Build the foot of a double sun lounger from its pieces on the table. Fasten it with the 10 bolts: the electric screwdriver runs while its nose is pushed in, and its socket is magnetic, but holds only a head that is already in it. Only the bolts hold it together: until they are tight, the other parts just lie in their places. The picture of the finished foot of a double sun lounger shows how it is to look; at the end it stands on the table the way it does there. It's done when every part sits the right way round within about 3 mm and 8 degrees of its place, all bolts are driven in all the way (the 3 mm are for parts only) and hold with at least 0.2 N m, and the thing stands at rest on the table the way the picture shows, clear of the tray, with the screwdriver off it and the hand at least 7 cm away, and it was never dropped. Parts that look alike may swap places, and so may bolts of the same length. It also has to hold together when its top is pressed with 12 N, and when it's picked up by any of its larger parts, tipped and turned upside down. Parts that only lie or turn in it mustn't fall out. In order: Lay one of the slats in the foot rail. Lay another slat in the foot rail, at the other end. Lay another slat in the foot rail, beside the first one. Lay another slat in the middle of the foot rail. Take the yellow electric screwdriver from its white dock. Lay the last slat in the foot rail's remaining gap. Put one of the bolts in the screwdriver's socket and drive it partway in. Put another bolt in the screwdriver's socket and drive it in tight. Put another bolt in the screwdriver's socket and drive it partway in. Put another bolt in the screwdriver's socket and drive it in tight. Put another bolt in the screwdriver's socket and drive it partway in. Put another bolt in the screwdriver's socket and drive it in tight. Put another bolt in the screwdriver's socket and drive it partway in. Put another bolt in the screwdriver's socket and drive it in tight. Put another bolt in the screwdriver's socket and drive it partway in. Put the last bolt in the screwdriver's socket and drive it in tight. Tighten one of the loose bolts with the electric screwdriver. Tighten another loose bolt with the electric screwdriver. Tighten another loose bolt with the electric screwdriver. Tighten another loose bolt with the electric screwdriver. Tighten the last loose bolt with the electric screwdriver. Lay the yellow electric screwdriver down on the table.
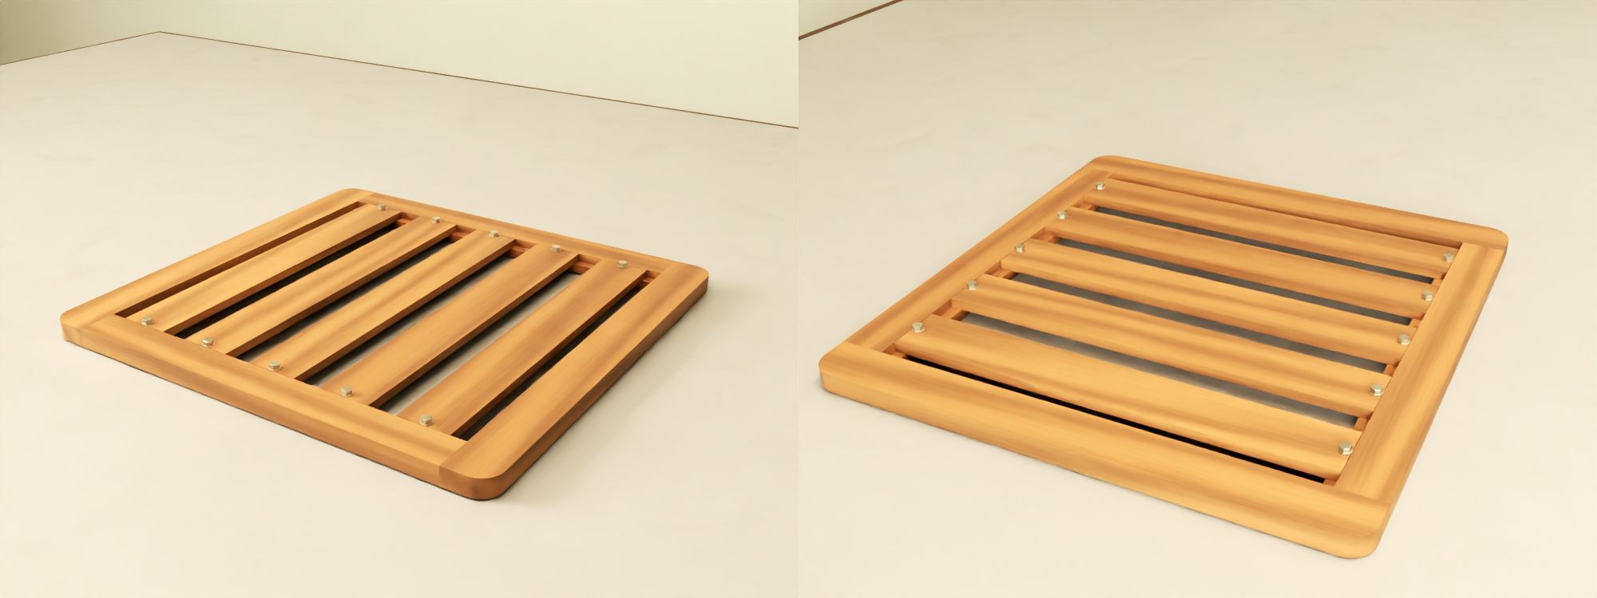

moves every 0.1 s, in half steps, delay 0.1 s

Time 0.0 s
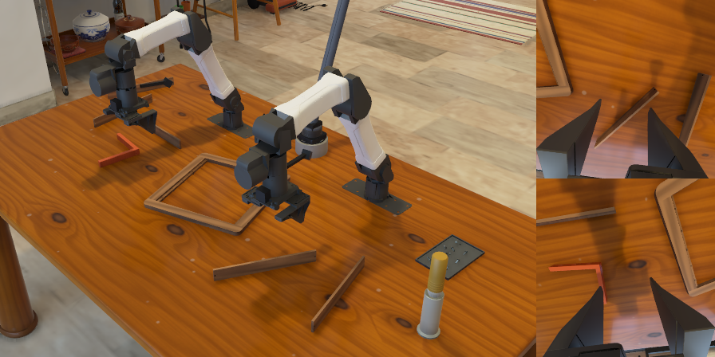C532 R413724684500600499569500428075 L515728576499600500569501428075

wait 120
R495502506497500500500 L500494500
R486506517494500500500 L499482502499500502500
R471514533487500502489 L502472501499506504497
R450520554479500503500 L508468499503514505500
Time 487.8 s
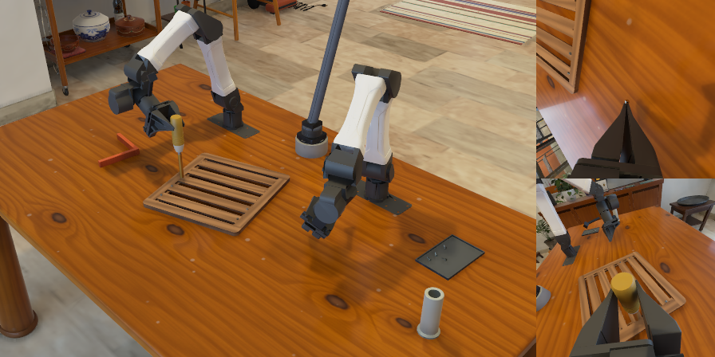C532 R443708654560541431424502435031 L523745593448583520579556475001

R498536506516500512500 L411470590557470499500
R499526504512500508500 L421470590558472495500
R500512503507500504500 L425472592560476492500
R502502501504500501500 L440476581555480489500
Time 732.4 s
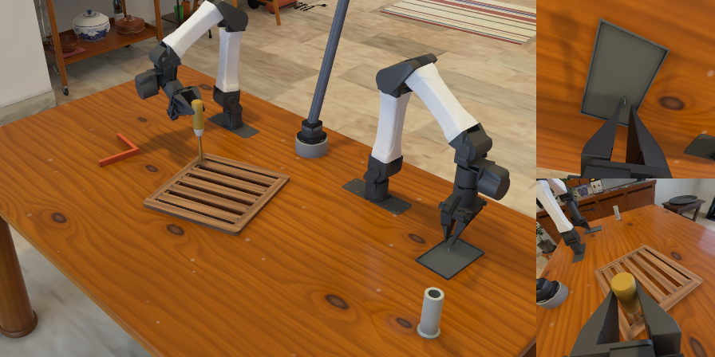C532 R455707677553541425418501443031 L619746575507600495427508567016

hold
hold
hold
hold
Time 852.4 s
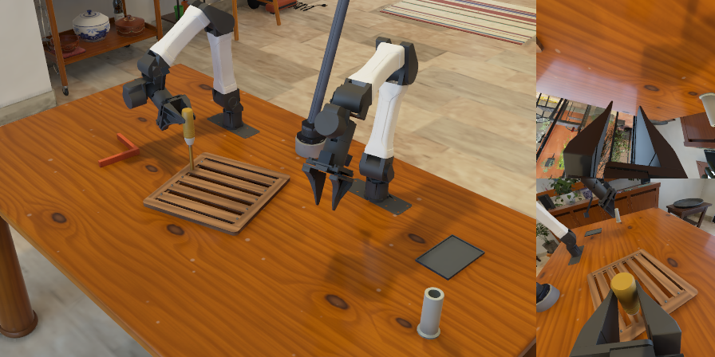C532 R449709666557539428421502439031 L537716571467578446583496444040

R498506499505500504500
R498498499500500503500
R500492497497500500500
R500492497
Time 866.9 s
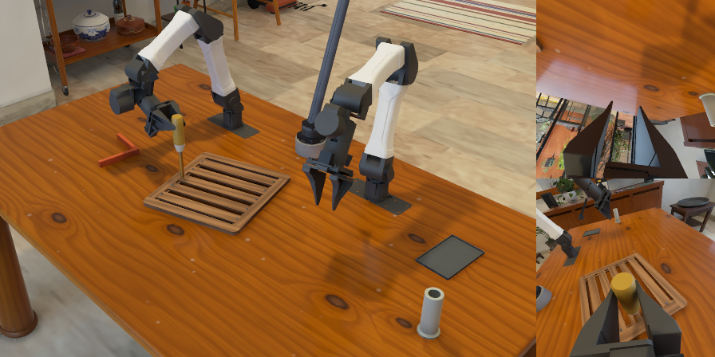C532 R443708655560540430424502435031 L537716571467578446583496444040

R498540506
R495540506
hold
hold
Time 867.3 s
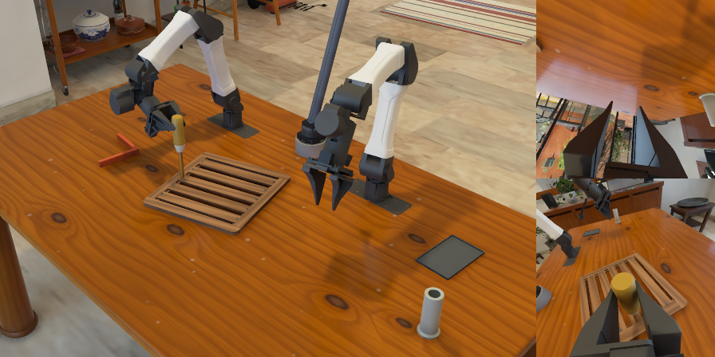C532 R443708655560539430424502435031 L537716571467578446583496444040

hold
hold
hold
R496542505
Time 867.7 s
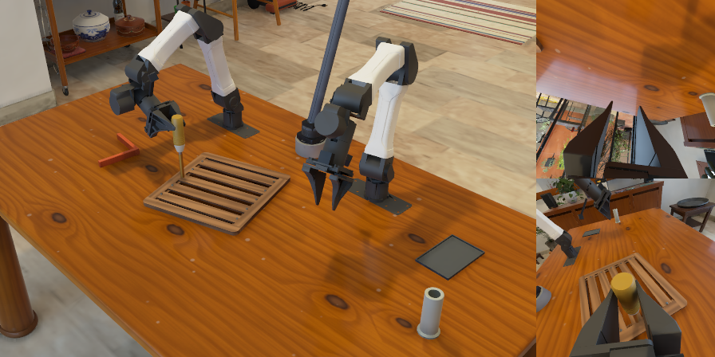C532 R443708655560539430424502435031 L537716571467578446583496444040

hold
hold
R495542506
hold
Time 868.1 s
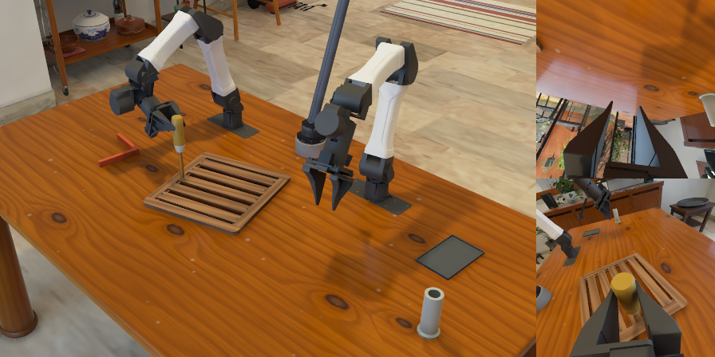C532 R443709655560539430424502435031 L537716571467578446583496444040

hold
hold
hold
hold
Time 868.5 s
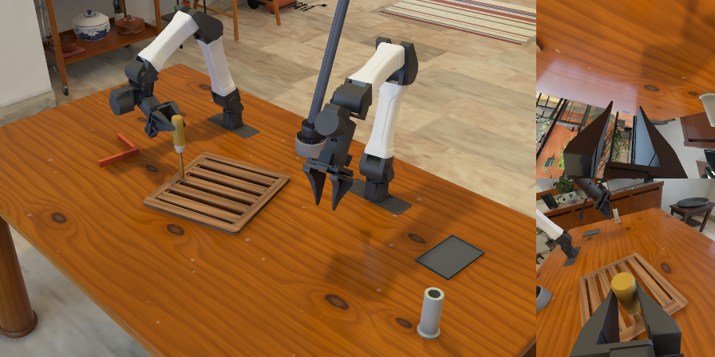C532 R443709655560539430424502435031 L537716571467578446583496444040

R496542505518500513500
hold
hold
R495538506515500510500
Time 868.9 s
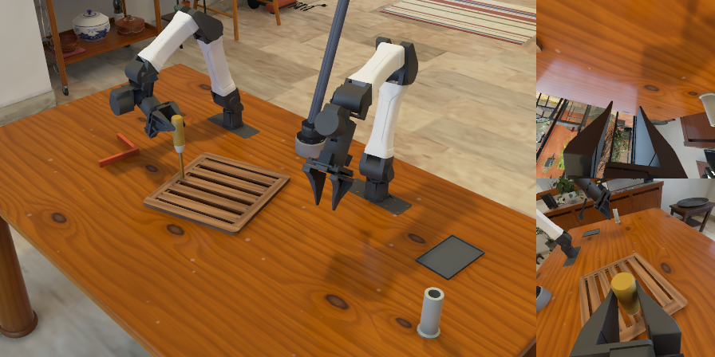C532 R443709655560539430424502435031 L537716571467578446583496444040

R496528505513500509500
R499518502508500507500
R500506500505500504500
R501498498500500503500
R501492498497500500500
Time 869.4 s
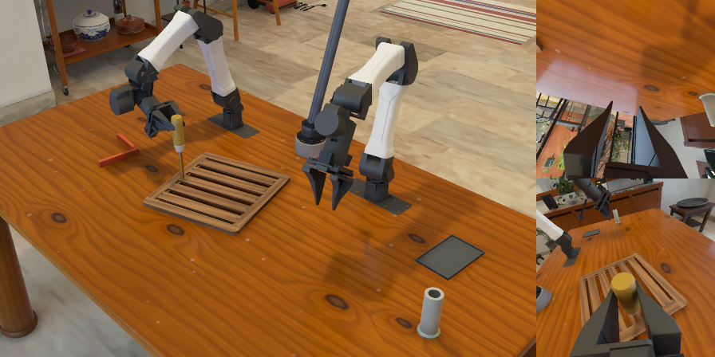C532 R443708655560538430424502435031 L537716571467578446583496444040

R500494497
R500494497
hold
hold
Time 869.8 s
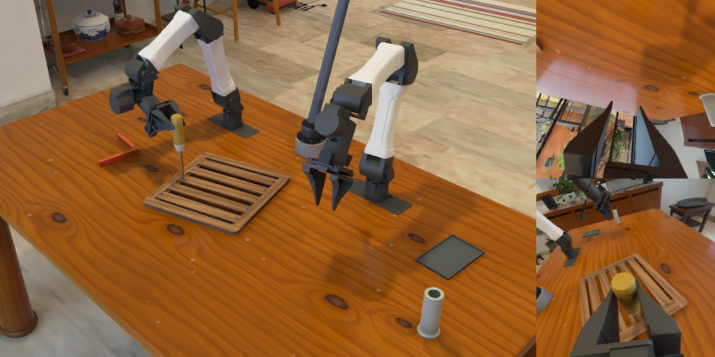C532 R443707655560538430424502435031 L537716571467578446583496444040

hold
hold
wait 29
R506498500496500502500
R513502501496500507500
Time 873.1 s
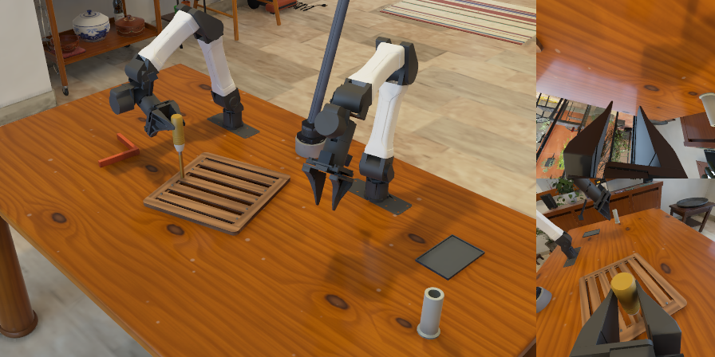C532 R443707655560538430424502435031 L537716571467578446583496444040

R524504503495500514500
R534508503495502524500
R544510507492502530500
R550510507491502535500
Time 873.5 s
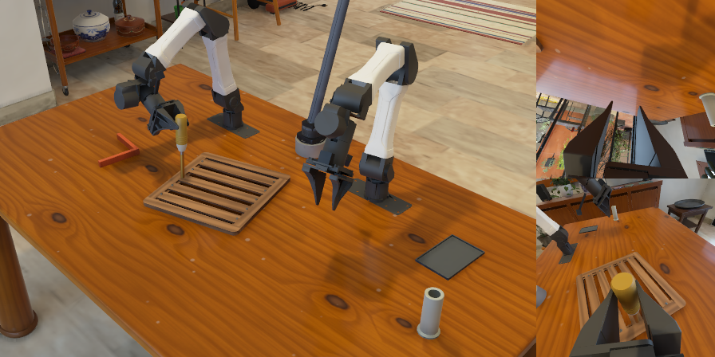C532 R448708656555543428423492437031 L537716571467578446583496444040

R553512506493502536500
R553512506491502537500
R547508504490502533500
R537504503490502526500
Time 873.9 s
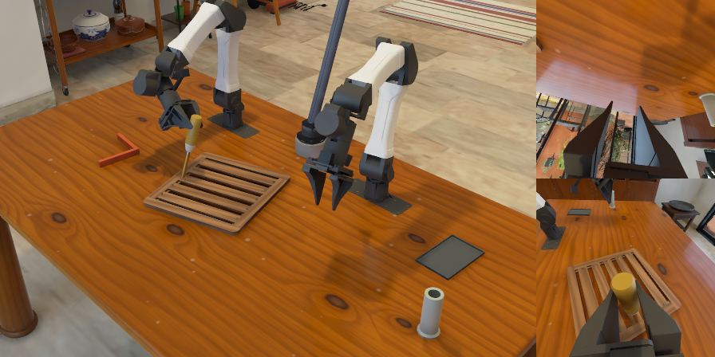C532 R457710657543551425426472439031 L537716571467578446583496444040

R527494500491500519500
R518484500
R513470498493496505500
R508460497
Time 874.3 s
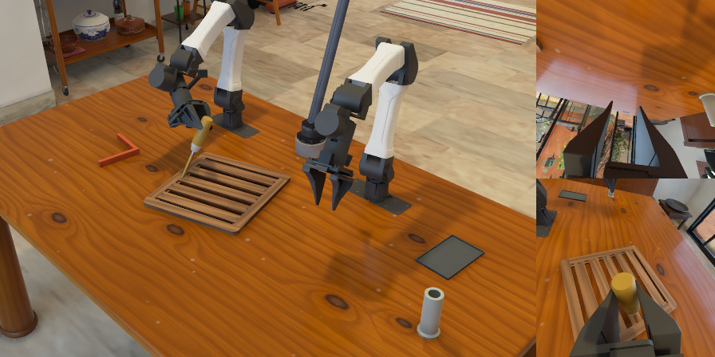C532 R461710658536553424428463441031 L537716571467578446583496444040

R501456487
R494460479
R488476468
R482492460494496500500
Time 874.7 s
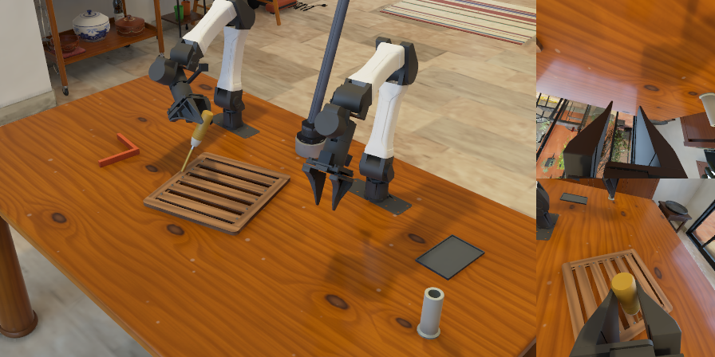C532 R461705656537553424429463440031 L537716571467578446583496444040

R480502456
R479504458
R483502464493498502500
R487498473
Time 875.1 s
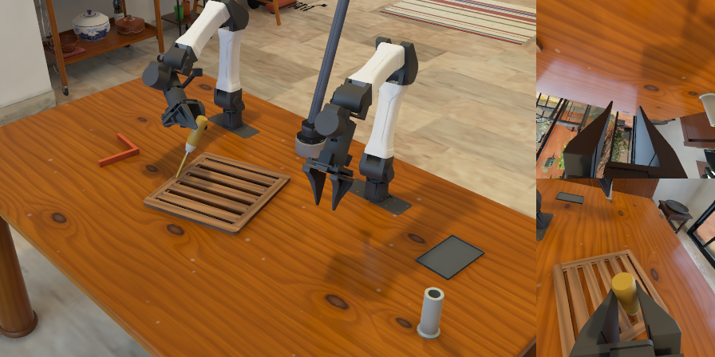C532 R457707649537554424430463439031 L537716571467578446583496444040

hold
R496488489493498502500
hold
hold
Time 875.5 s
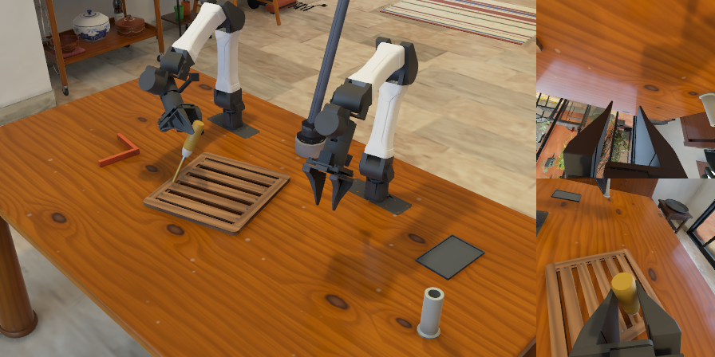C532 R456708647537554424430463439031 L537716571467578446583496444040

hold
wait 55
R501494496
R501502498
R501504498
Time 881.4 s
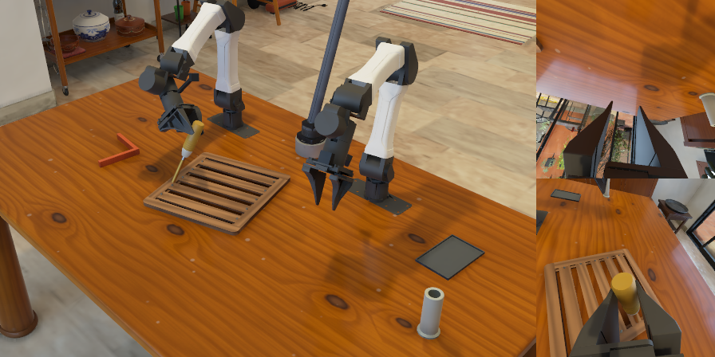C532 R456709647537554424430463439031 L537716571467578446583496444040

R500502497496498502500
R498500496496498502500
R498498496497500500500
R495496496496500502500
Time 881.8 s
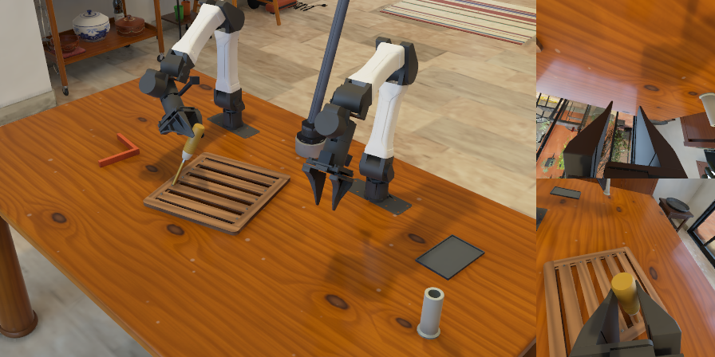C532 R456711647537554425430463439031 L537716571467578446583496444040

R490496494496502502500
R490496494496502505500
R485496492
R465488491501498487500
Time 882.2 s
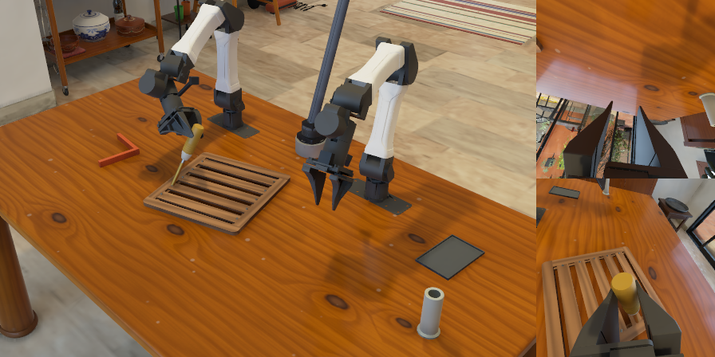C532 R455711647536554424429463440031 L537716571467578446583496444040

R445480490505494470500
R434480490507492461500
R433484492507494458500
R436488492504496459500
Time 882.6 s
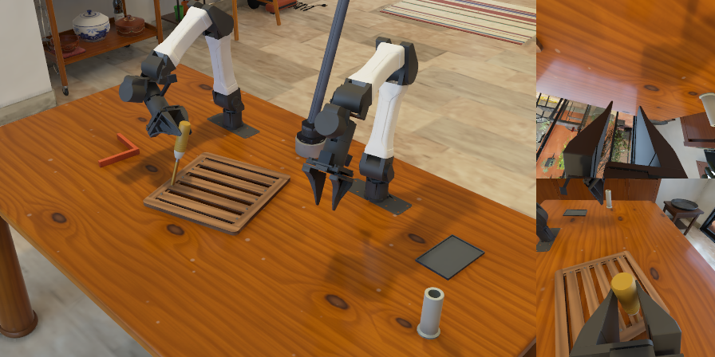C532 R445707645552547429425485435031 L537716571467578446583496444040

R443490490506498460500
R461494493502498473500
R481494497
hold
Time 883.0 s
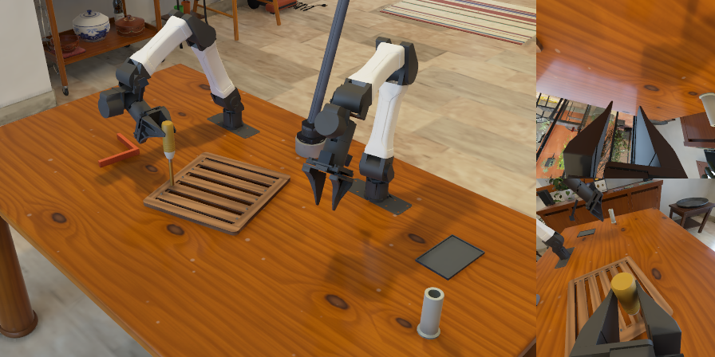C532 R437707644561539431425501434031 L537716571467578446583496444040

hold
hold
hold
R498494499
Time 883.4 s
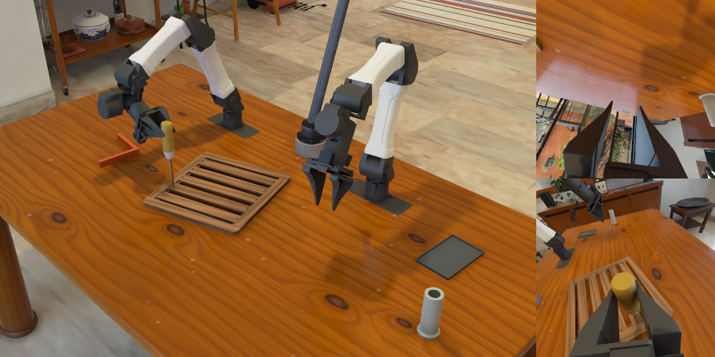C532 R437707644561539431425501434031 L537716571467578446583496444040

hold
hold
hold
hold
